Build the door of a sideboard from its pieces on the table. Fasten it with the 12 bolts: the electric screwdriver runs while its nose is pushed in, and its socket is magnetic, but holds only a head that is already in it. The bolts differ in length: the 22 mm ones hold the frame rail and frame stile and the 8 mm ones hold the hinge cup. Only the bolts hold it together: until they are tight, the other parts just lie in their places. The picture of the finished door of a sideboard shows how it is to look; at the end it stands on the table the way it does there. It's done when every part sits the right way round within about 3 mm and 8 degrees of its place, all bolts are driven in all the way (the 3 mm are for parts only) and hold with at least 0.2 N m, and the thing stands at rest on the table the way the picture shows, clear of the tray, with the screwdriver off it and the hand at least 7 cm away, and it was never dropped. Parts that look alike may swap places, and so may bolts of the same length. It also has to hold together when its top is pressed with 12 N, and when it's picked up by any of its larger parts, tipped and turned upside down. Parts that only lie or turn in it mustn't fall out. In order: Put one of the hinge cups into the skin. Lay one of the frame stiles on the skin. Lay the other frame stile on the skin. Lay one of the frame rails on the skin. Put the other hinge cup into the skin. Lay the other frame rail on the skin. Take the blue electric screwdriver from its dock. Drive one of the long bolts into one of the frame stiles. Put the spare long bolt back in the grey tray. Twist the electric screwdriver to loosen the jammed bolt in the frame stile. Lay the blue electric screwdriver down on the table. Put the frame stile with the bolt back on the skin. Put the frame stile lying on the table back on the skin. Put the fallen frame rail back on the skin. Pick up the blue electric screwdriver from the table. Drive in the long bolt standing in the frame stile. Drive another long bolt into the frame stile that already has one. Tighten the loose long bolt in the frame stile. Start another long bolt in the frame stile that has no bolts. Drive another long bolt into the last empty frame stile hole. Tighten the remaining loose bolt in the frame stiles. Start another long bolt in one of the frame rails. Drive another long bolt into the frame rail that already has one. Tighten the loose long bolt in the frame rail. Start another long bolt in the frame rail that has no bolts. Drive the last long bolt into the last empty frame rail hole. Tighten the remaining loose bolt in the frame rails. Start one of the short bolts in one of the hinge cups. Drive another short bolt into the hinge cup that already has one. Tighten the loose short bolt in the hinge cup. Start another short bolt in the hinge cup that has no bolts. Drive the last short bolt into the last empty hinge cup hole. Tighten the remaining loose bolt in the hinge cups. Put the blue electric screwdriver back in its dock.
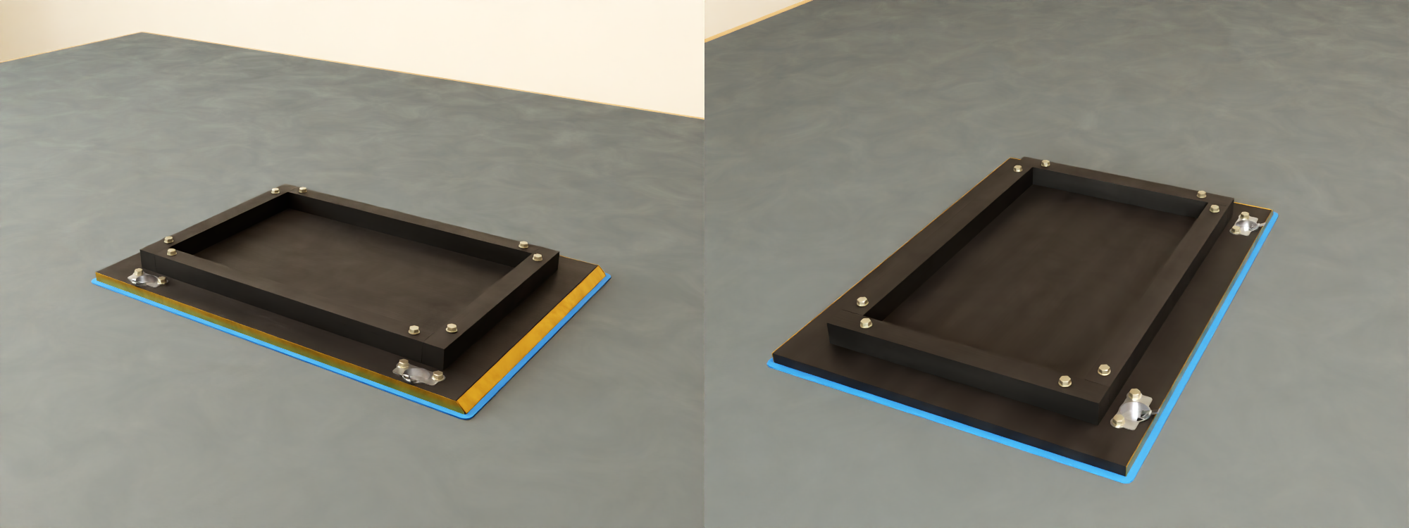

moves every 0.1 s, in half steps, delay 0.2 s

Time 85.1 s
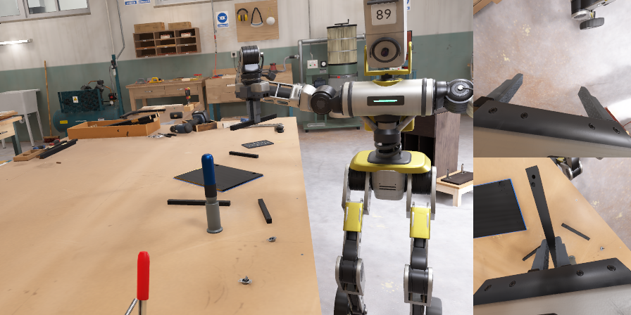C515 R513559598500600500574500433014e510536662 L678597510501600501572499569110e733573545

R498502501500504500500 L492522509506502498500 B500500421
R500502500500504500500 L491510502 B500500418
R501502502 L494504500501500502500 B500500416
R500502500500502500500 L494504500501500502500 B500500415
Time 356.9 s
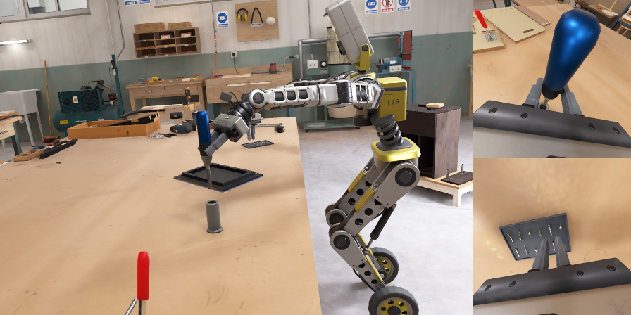C515 R513617787500600500409500459013e583557803 L473565533428554456447500585035e580539584

hold
hold
hold
hold
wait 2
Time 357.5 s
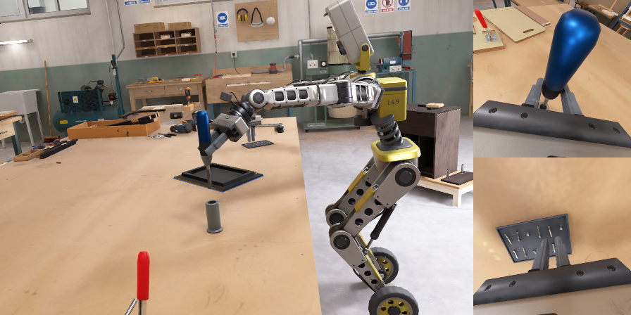C515 R513618787500600500409500459013e583558803 L473565533428554456447500585035e580539584

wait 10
R502504499
R503508495
R505514490
R507516486
R505516490
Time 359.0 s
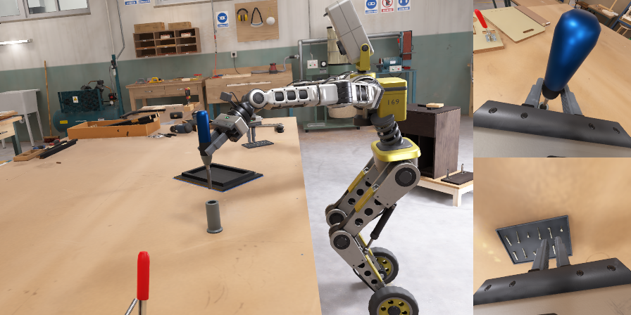C515 R513620787501600500409501459013e583558803 L473565533428554456447500585035e580539584

R503514495
R502512499
R502510499
R500508500
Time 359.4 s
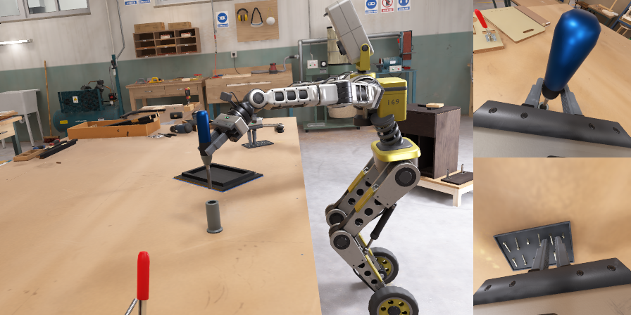C515 R514623785500600500409500459013e583560803 L473565533428554456447500585035e580539584

hold
hold
R501502502500500500497
hold
R501502502500500500497
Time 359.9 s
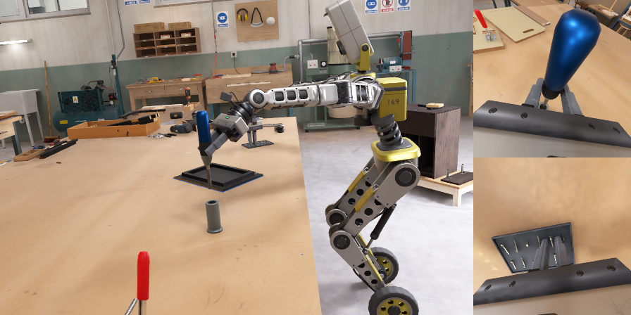C515 R514624785501600500409501459013e583560803 L473565533428554456447500585035e580539584

hold
R498502501500500500497
hold
hold
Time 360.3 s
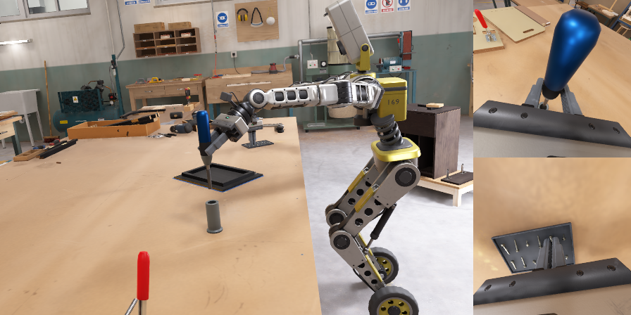C515 R514624785500600500409500459004e583560803 L473565533428554456447500585035e580539584

hold
hold
R500502500500500500507
hold
hold
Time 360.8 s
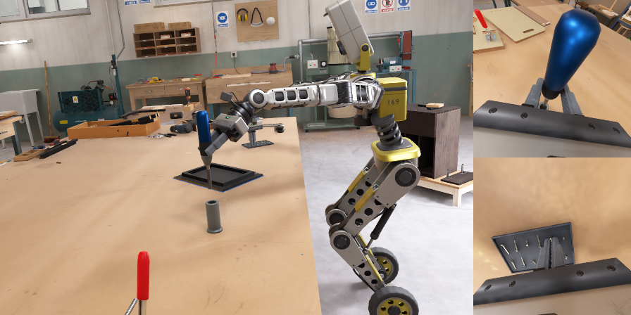C515 R514624785501600500409501459002e583560803 L473565533428554456447500585035e580539584

hold
R500502500500500500507
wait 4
R500498500 L501496507
R500490500 L504496520500502500500
R500474500498500501500 L510496542502508499500
R502458499 L516496568502512499500
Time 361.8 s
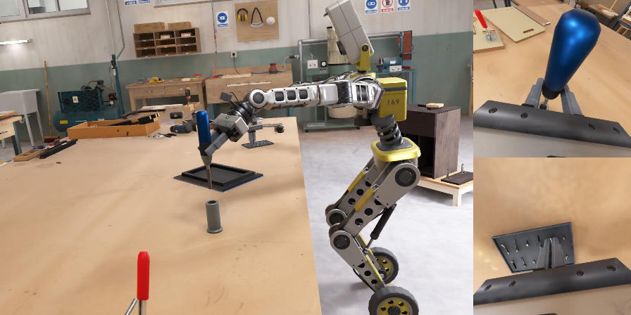C515 R514624785501600500409501459002e583560803 L473565534428554456447500585035e580539584

R502452487491504502500 L520496591500516497500
R499452469480508504500 L522494605502518496500
R498462446464514505500 L522492608502518496500
R498474425451520505500e515508514 L522494608502518496500
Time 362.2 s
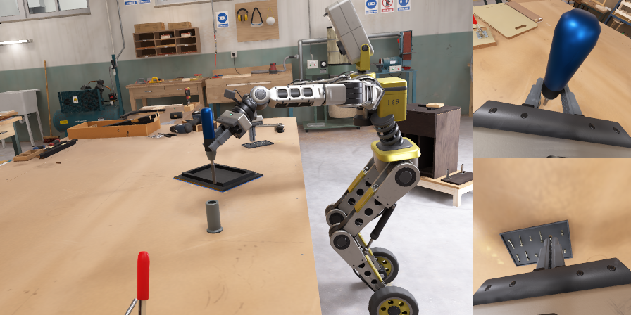C515 R514617784500600498408499460002e584558804 L476565547426555461454500589035e588539579

R498484409441524506500 L521496606500520497500e519500491
R495484406436526505500 L518496606500520497500
R496482403430524502500 L519496608502520496500
R496484400429522501500 L522500608502518496500
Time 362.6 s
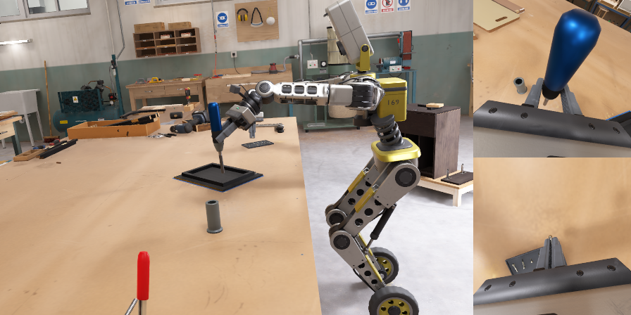C515 R514610769493594466404485475002e587559807 L481564569423557472466501594035e594540576

R496482400429520498500 L523498609502518499500
R496480403429518495500 L523494609502520499500
R495478406430516492500 L522494608502520499500
R498478409428514491500 L522496608502520499500e485482507
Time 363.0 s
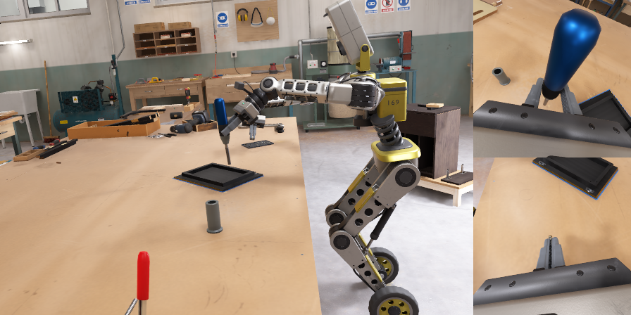C515 R513607751486571431402478498002e591570808 L484564589421559481478501597035e595540575

R500478415431510491500 L525494611500520500500
R501482425440506491500 L524492614500520500500
R501488443455504494500 L525496611500518500500
R500490463470502496500 L521492609502518499500e470474523
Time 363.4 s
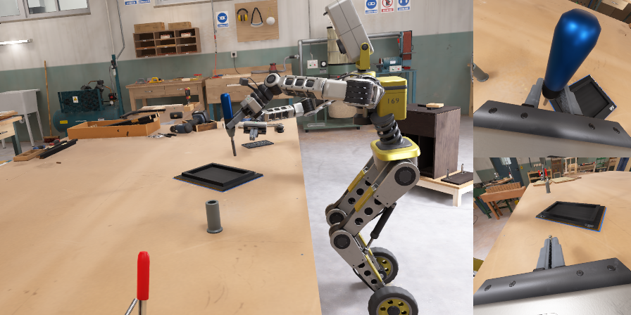C515 R513602729479523405402491519002e593584802 L490562615420560495494500600035e593537577

R500494482485502497500 L524494607500520500500
L524494607501520502500
R502498499 L525496608501518502500e464472531
L523496609501518502500
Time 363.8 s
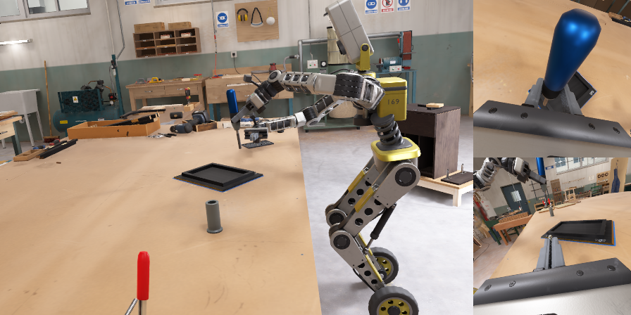C515 R513600720478501403403500522002e594593795 L494562638420560506508500600035e586533581

L525496608501520502500
L526498607501520502500e459476544
L524494607501518504500
L523494609501518504500e459474557
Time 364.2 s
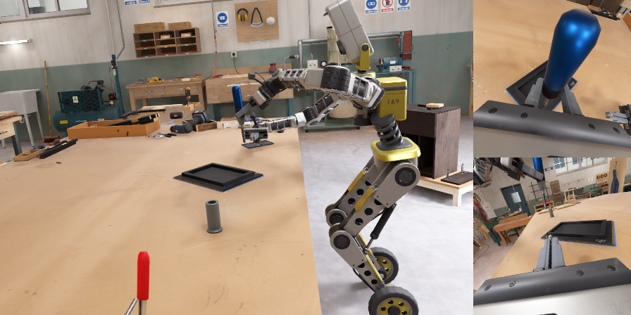C515 R513600720477500403403500523002e594593795 L500562662422560517521499598035e578528589

L525496608503520503500
L524496607501520502500
L526496607501518504500e463482567
L528496608501518504500
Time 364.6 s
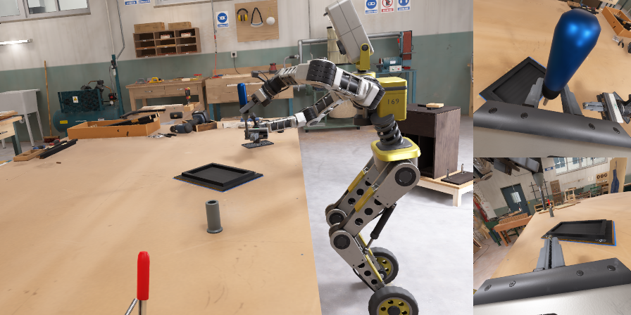C515 R513600720478501403403500522002e594593795 L504561685423558528534499594035e569523601

L526494607501518504500
L521494601501518504500e474490570
L518500585501516504500
L515506563503512503500
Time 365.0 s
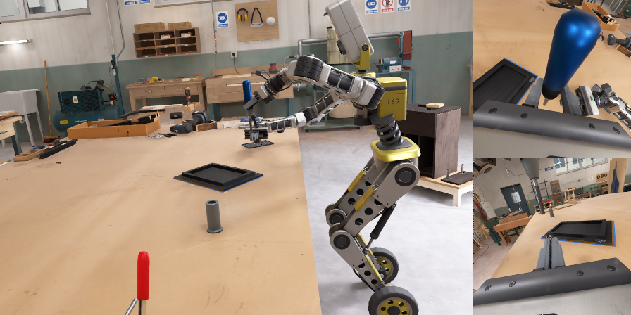C515 R513600720478501403403500522002e594593795 L509561705426556537545500589035e561520616

L510510539503506503500
L504510517
L500506503
hold
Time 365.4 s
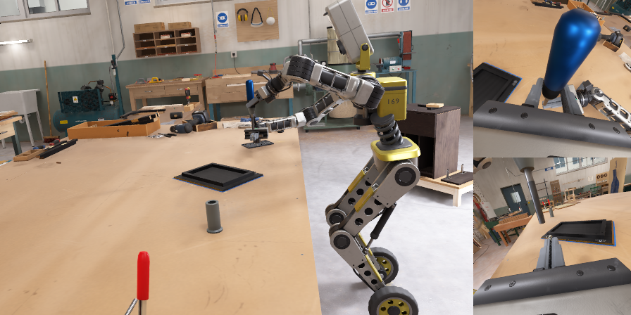C515 R513600720478501403403500522002e594593795 L513562722429554545554500584035e557520626

hold
hold
hold
hold
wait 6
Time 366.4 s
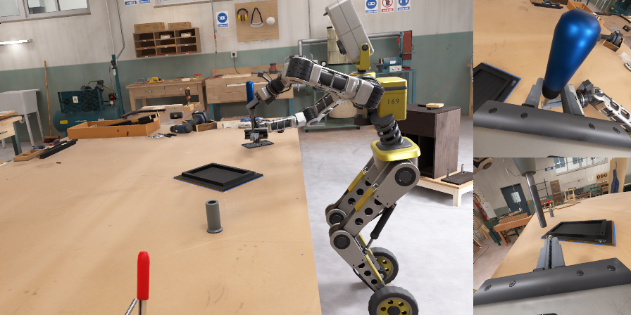C515 R513600720478501403403500522002e594593795 L512563722429554545554500584035e556521627

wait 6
L500502500
L497506497
L493512495e500502497
L492516494
L495514497
R500498500 L499512498
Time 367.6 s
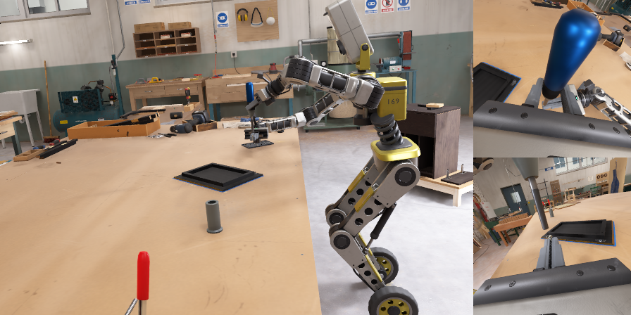C515 R513600720478501403403500522002e594593795 L512564722429554545554500584035e556522626

L500510500
L501510502
L500508500
L502508499
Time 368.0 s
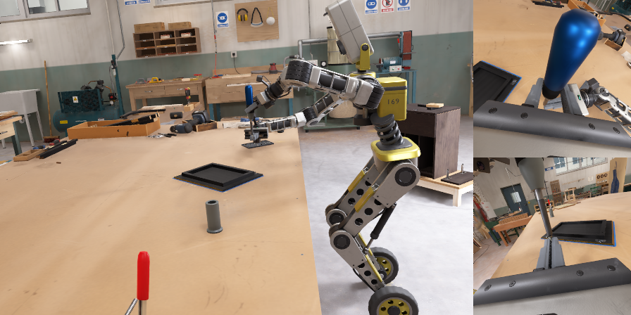C515 R513600720478501403403500522002e594593795 L511568721429554545554500584035e556523626

L500508497
L500508497
L502510499499500498500
L502512499
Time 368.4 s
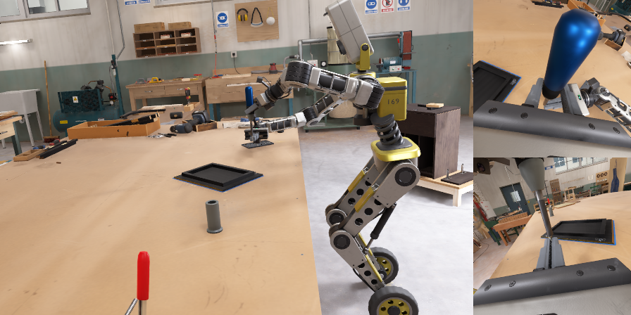C515 R513600720477501403403500523002e594593795 L511569721429553546554500584035e555524626

R500494500496500501507 L500512500
R500496500497500500507 L500510500
hold
hold
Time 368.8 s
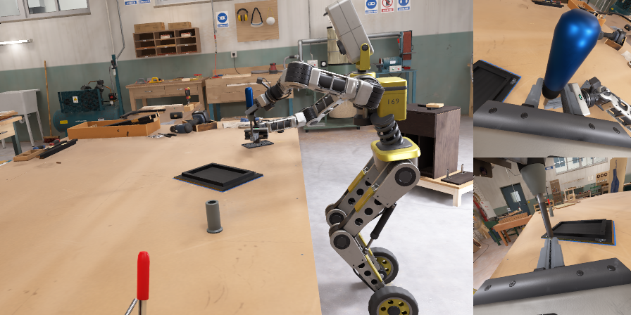C515 R513600720477501403403500523001e594593795 L511570721429553546554500584035e555525626

R500494500498500501500 L502508499497500497500
L502508499
R500494500498500501507 L502504499499500498500
L503502500
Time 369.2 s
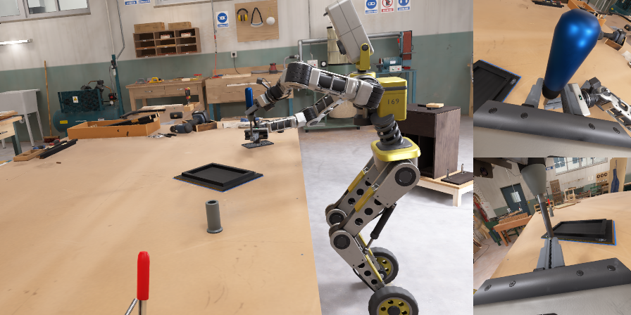C515 R513600720478501403403501522002e594593795 L511570721429553546554500584035e555525626

L503502500
L503502500
hold
L502504499
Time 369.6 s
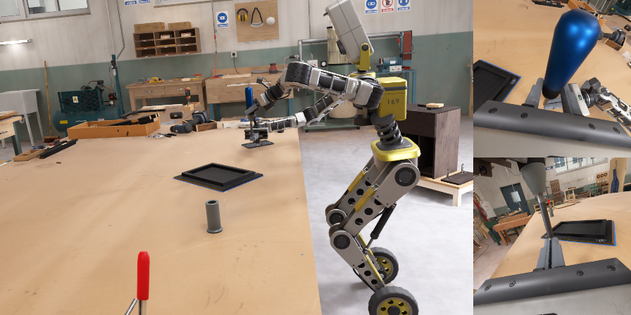C515 R513600720477501403403500523002e594593795 L511569721429553546554500584035e555525626

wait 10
L502506499
L502508499
L502510499
L500512500
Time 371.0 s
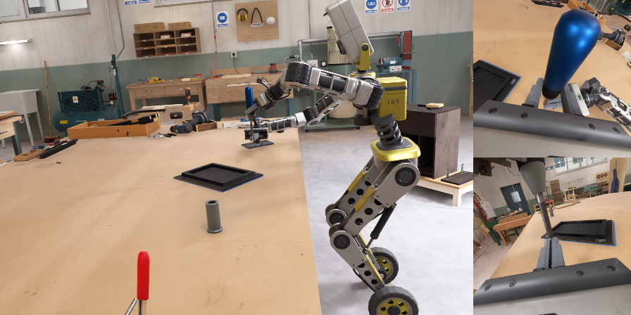C515 R513600720478501403403500522002e594593795 L511569721429553546554500584035e555525626

L499512498
hold
L500508497
L500508497496500498500
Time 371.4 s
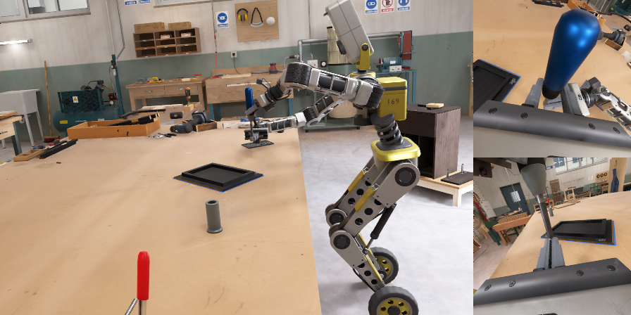C515 R513600720477501403403500523002e594593795 L511570722429553546554499584035e555525626

hold
L502504499497500500500
L502502499498500501500
L502500499
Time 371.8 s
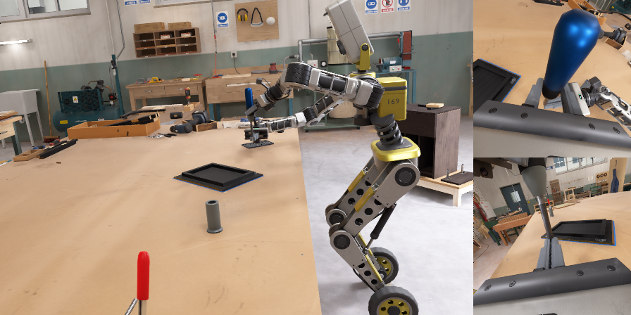C515 R513600719477501403403500523002e594593795 L511570721429554546554500584035e555525626

L499500498500500500500
R501496502497500500490 L500500500
R501498502
R500500500
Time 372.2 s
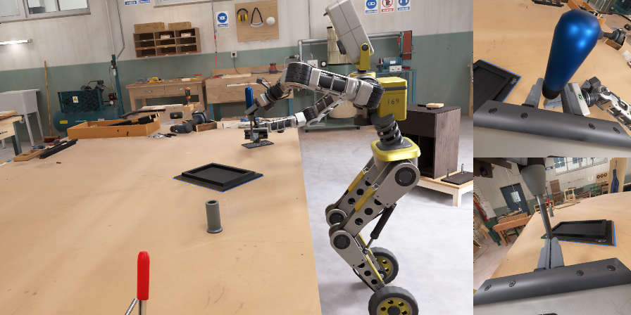C515 R513600720477501403403500523000e594593795 L511570721429553546554500584034e555525626

R499498498
hold
hold
R500500500500500500500 L500498500500500500500
hold
